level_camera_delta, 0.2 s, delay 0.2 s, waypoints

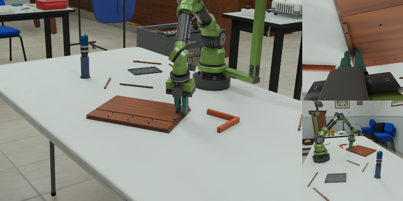R 121 567 1517, 10 97 22, -93 1 38, 16. Camera 598, 1 33 94, 100 -2 0

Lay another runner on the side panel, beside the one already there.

R482469507499501500505
